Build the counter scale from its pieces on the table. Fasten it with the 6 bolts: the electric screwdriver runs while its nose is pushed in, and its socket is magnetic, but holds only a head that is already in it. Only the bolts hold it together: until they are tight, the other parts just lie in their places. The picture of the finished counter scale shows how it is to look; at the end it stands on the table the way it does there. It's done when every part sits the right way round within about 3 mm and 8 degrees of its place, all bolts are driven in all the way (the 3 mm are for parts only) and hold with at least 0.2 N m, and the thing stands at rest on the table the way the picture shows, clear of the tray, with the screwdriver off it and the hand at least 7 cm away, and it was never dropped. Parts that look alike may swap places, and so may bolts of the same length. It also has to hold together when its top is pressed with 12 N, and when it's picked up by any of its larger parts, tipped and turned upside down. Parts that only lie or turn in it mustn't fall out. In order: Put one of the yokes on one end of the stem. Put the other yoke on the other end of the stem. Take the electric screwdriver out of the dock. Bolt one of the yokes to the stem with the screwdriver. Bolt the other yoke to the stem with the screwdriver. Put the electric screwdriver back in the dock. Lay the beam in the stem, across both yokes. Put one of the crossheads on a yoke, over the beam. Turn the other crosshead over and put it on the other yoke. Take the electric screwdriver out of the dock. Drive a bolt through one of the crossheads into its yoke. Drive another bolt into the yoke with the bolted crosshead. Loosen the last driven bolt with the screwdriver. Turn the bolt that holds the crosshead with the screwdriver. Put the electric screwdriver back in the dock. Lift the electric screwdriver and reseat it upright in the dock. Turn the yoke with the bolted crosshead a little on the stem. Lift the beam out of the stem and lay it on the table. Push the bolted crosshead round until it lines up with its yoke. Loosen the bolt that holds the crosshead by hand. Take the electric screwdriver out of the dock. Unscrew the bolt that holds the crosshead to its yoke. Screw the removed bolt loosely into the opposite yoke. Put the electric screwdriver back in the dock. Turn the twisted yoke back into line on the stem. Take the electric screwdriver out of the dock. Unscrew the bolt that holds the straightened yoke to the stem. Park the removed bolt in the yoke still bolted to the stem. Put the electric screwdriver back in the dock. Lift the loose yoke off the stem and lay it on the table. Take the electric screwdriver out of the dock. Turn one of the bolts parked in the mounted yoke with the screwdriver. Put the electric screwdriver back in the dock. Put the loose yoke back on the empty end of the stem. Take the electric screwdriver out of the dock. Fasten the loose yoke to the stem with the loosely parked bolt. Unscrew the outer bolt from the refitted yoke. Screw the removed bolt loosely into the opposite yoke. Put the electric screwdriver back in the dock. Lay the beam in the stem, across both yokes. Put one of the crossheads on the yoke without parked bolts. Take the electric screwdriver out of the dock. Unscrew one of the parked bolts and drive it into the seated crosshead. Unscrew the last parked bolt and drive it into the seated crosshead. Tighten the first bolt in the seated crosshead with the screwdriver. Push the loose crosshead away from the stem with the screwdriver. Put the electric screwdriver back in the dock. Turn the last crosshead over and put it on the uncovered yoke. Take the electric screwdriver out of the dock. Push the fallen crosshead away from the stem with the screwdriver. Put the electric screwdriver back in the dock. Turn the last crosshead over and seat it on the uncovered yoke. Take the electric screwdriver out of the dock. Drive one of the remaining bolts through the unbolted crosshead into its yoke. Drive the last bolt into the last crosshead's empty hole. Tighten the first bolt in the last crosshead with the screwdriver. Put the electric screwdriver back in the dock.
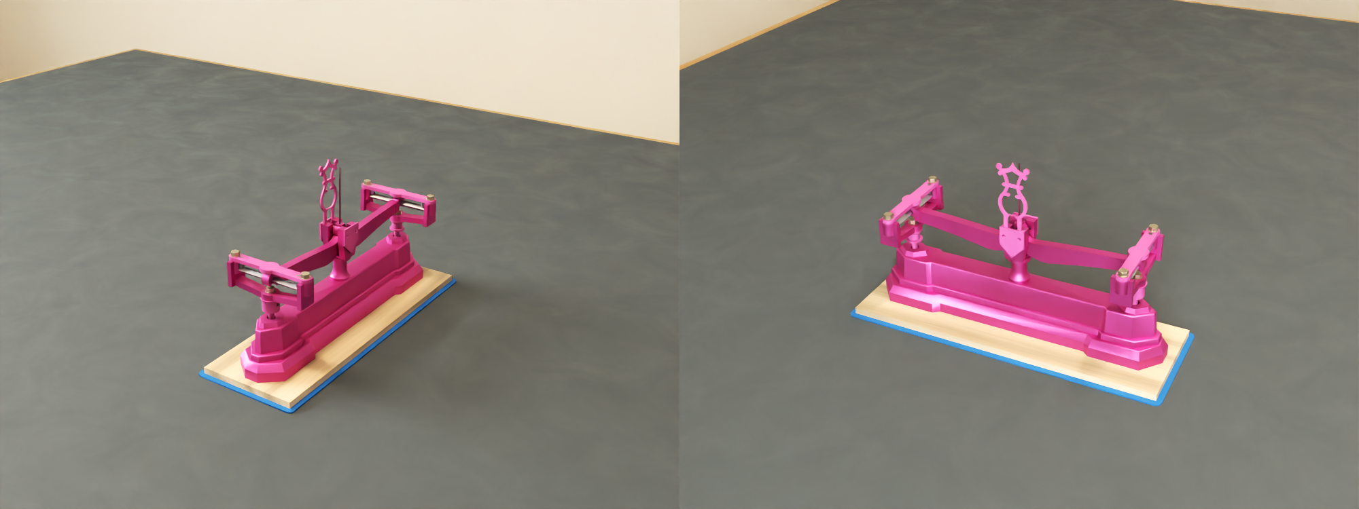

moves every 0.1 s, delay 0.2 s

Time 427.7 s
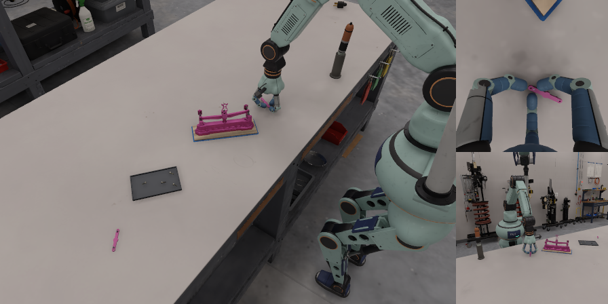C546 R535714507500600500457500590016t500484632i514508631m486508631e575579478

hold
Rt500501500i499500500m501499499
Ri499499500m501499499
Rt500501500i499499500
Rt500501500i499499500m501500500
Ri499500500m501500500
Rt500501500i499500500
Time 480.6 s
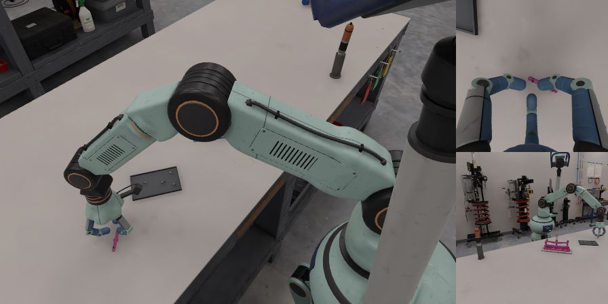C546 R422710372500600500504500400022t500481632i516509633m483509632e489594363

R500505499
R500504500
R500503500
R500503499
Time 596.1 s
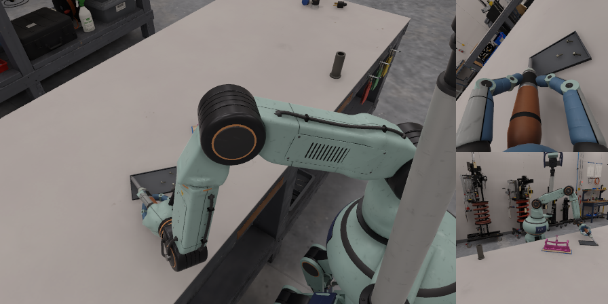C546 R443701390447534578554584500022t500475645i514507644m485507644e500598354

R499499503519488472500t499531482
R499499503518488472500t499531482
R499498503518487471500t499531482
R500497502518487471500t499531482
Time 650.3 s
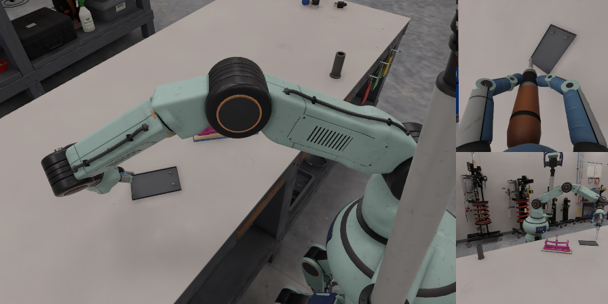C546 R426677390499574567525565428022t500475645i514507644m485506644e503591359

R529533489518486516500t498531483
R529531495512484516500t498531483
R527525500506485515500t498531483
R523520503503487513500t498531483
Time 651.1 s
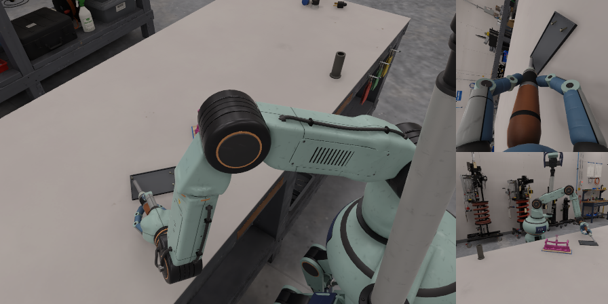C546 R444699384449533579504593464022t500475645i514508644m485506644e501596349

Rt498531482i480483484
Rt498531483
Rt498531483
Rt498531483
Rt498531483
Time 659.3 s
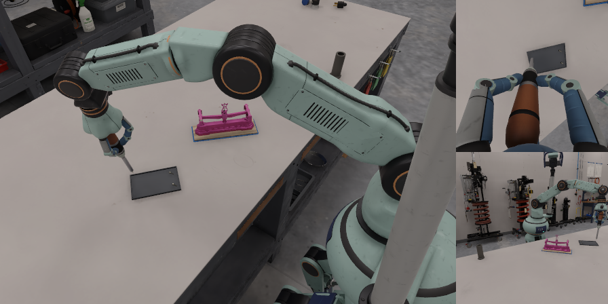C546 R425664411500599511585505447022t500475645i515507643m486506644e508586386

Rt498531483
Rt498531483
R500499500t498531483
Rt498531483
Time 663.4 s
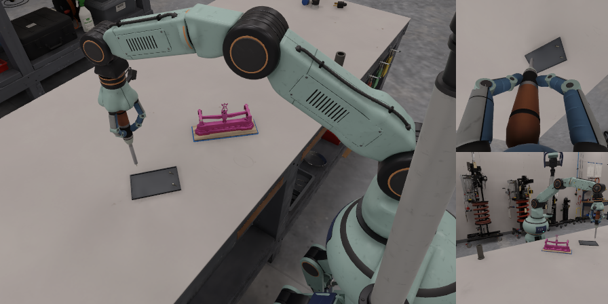C546 R432659423497600500571502430022t500475645i514507643m486506644e515580394

R531485539500512500500t498531483
R531486540501512499500t498531483
R530487541501512499500t498531483
R531488541501512500500t498531483
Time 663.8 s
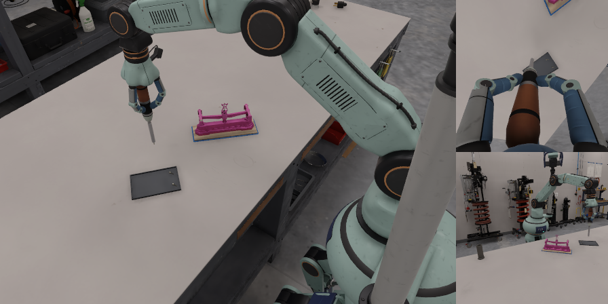C546 R445653440497600500557502418022t500475645i514507643m486506644e523573400

R533489541501512500500t498531483
R533492541501513500500t498531483
R532495541501514500500t498531483
R528498537501513500500t498531483
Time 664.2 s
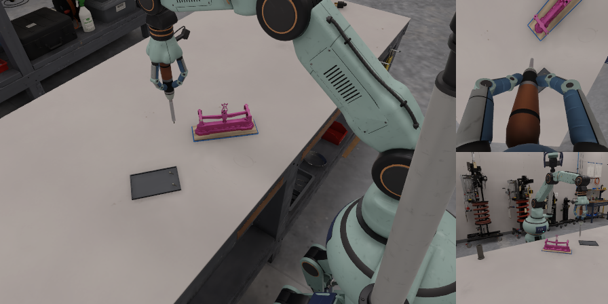C546 R458648458497600502540503409022t500475645i514507643m486506644e530570407

R523501532501511500500t498531483
R518503524500509500500t498531483
R512503516500507499500t498531483
R506501508t498531483
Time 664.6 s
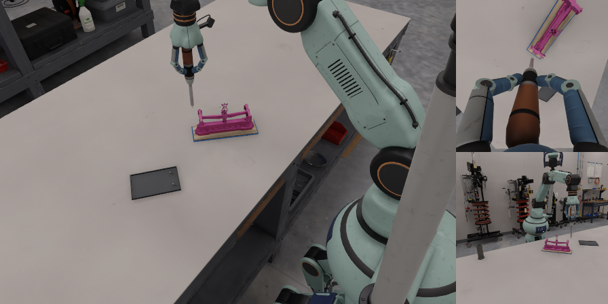C546 R470648474497600503523504403022t500475645i514507643m486506644e534572413

R502500502500501500500t498531483
Rt498531483
Rt498531483
Rt498531483
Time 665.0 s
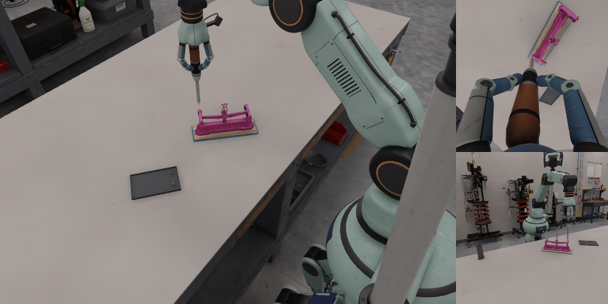C546 R472649477498600503518503402022t500475645i514507643m486506644e534573414

Rt499531483
Rt499531483
Rt499531483
Rt499531483
Rt499531483
Rt499531483
Rt499531483m525479478
Rt499531483
Rt499531482
Rt499531482
Rt499531483
Rt499531483
Rt499531483
Rt499531482i478483482
Rt499531482
Rt499531483
Rt499531483
Rt499531483
Rt499531483
Rt499531483
Rt499531483
Rt499531483
Rt499531483
Rt499531483
Rt499531482
Rt499531482
Rt499531482
R501500500t499531482
R501502500t499531482
R501503500t499531482
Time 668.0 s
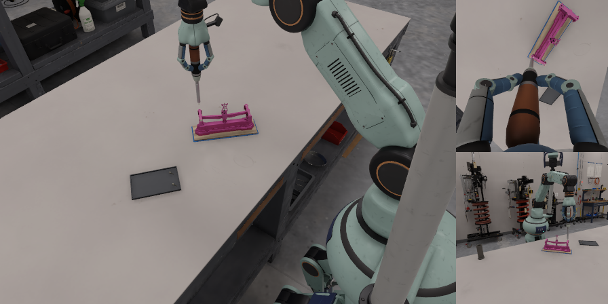C546 R472649477498600503518503402022t500475645i514507643m486506644e534573414

R501503500t499531482
R502503500t499531482
R502504500t499531482
R501503500t499531482
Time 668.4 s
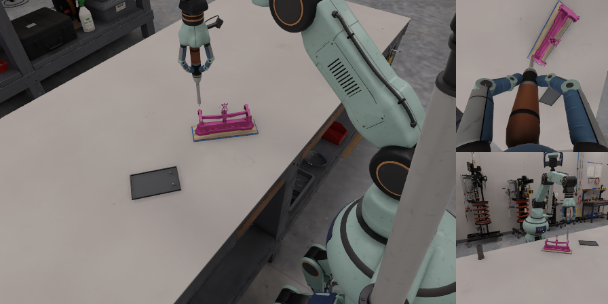C546 R473650477498600503518503402022t500475645i514507643m486506644e535573414

R501503500t499531482
R501504500t499531482
R500503500t499531482
R500503499t499531482
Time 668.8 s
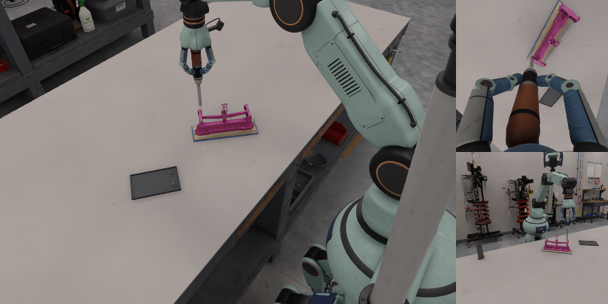C546 R473652477498600503518503402022t500475645i514507643m486506644e535573414

R500503499t499531482
R500503499t499531482
R500502500t499531482
R500502500t499531482
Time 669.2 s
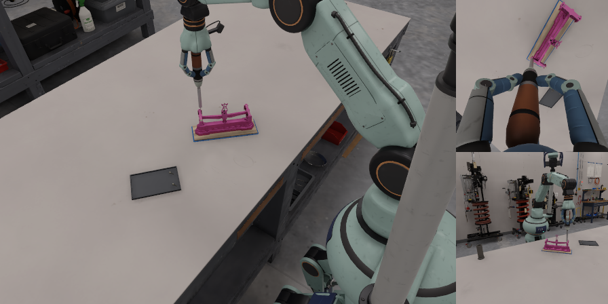C546 R473654477498600503518503402022t500475645i514507643m486506644e534573415

R500499500t499531482
Rt499531482
Rt499531482
Rt499531482
Rt499531482
Rt499531482
Rt499531482
Rt499531482
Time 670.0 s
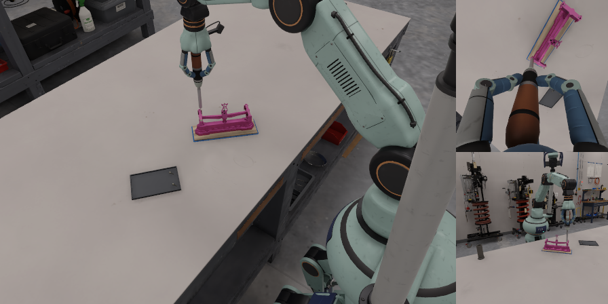C546 R473654477498600503518503402022t500475645i514507643m486506644e534573415

Rt499531482
Rt499531482
Rt499531482
Rt499531482
Rt499531482
Rt499531482
Rt499531482
Rt499531482
Rt499531482
Rt499531482
Rt499531482
Rt499531482i477483482
Rt499531482
Rt499531482
Rt499531482
Rt499531482
Rt499531482
Rt499531482
R500498500t499531482
R500497500t499531482
Rt499531482
R499498501t499531482
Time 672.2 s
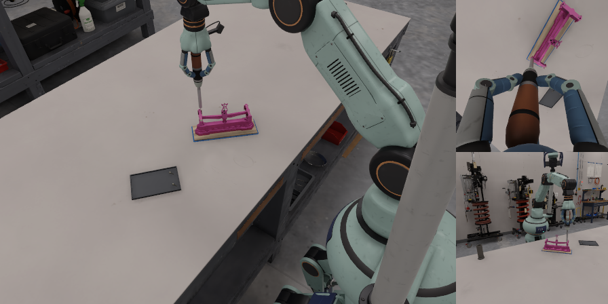C546 R473654477498600503518503402022t500475645i514507643m486506644e534573415

R499500501t499531482
R500502501t499531482
R500502500t499531482
R500502500t499531482
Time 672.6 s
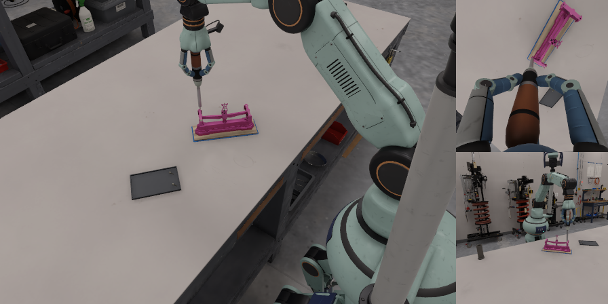C546 R473654477498600503518503402022t500475645i514507643m486506644e534573415

R500499500t499531482
Rt499531482
Rt499531482i478482482
Rt499531482
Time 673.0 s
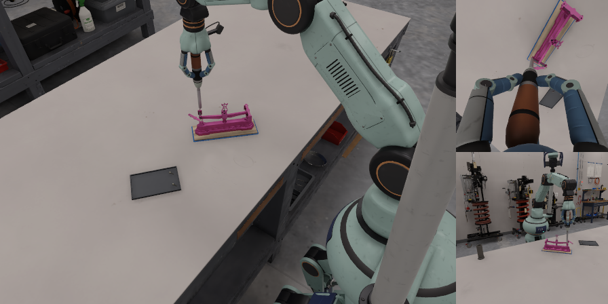C546 R473654477498600503518503402022t500475645i514507643m486506644e534574415

Rt499531482m525480479
Rt499531482
Rt499531482
Rt499531482
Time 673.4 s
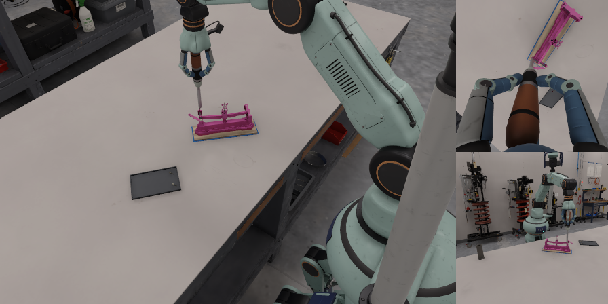C546 R473654477498600503518503402022t500475645i514507643m486506644e534574415

Rt499531482
Rt499531482
Rt499531482
Rt499531482
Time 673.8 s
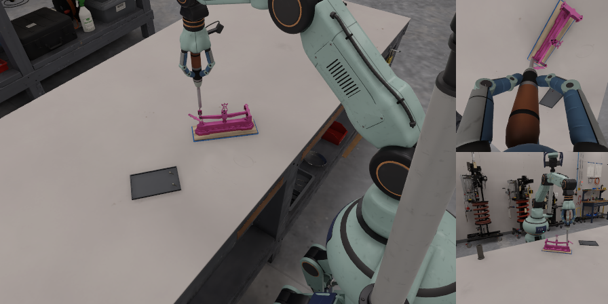C546 R473654477498600503518503402022t500475645i514507643m486506644e534574415

Rt499531482
Rt499531482
Rt499531482
Rt499531482
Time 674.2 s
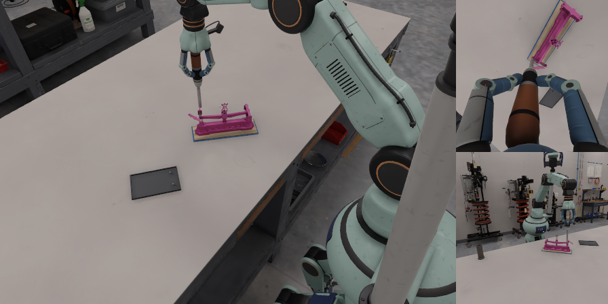C546 R473654477498600503518503402022t500475645i514507643m486506644e534574415

Rt499531482
Rt499531482
Rt499531482
Rt499531482
Rt499531482
Rt499531482
Rt499531482
Rt499531482
Rt499531482
Rt499531482
R500498500t499531482
R501496499t499531482
Rt499531482
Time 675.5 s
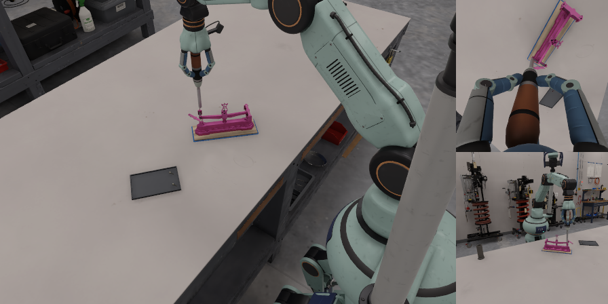C546 R473654477498600503518503402022t500475645i514507643m486506644e534574415

Rt499531482
R499500500t499531482
R499501500t499531482
R500502500t499531482
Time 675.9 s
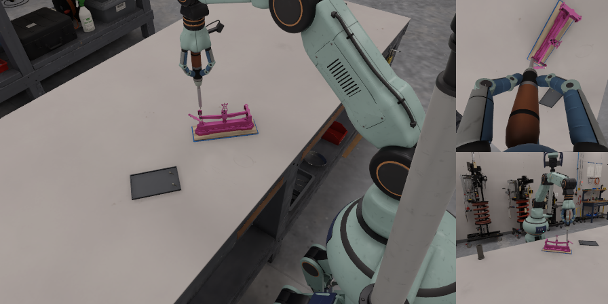C546 R473654477498600503518503402022t500475645i514507643m486506644e534573415

R501502500t499531482
R500502500t499531482
R500502500t499531482
R500502500t499531482
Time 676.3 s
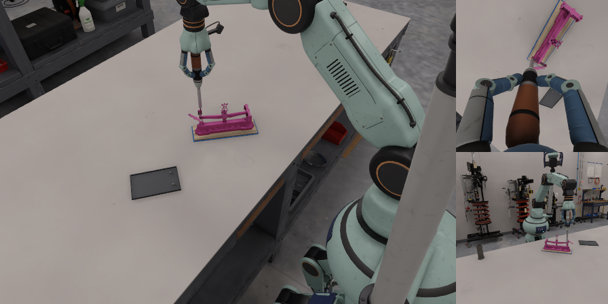C546 R473655477498600503518503402022t500475645i514507643m486506644e534574415

R500502500t499531482
R500502500t499531482
R500499500t499531482
Rt499531482
R500499500t499531482
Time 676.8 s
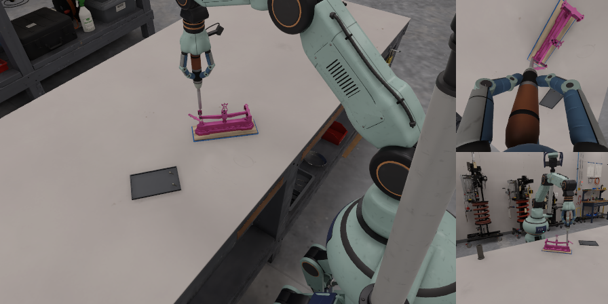C546 R473656477498600503518503402022t500475645i514507643m486506644e534574415

Rt499531482
Rt499531482
Rt499531482
Rt499531482
Rt499531482
Rt499531482i477482482
Rt499531482
Rt499531482
Rt499531482
Rt499531482
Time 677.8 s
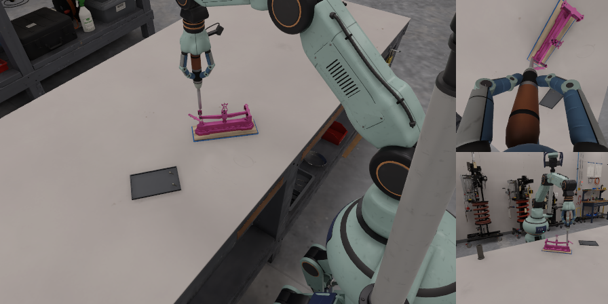C546 R473656477498600503518503402022t500475645i514507643m486506644e534574415

Rt499531482
Rt499531482
Rt499531482
Rt499531482
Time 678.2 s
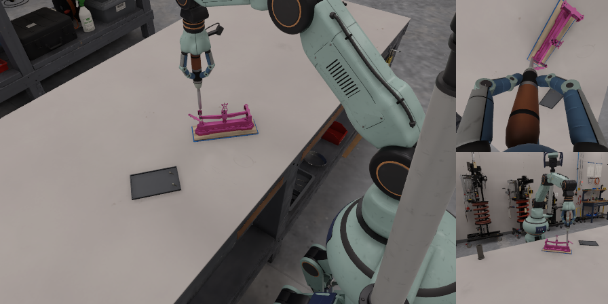C546 R473656477498600503518503402022t500475645i514507643m486506644e534574415

Rt499531482
Rt499531482
Rt499531482
Rt499531482
Rt499531482
Rt499531482
Rt499531482
Rt499531482
Rt499531482
Rt499531482
R500497499t499531482
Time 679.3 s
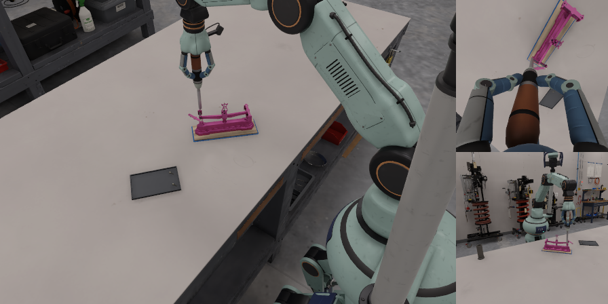C546 R473656477498600503518503402022t500475645i514507643m486506644e534574415

Rt499531482
R499498500t499531482
R498499500t499531482
R498501500t499531482
R499502500t499531482
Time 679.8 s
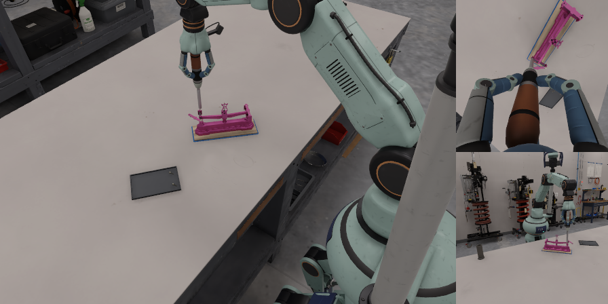C546 R473655477498600503518503402022t500475645i514507643m486506644e534574415

R500501500t499531482
R500501500t499531482
R500502500t499531482
R500499500t499531482
Rt499531482
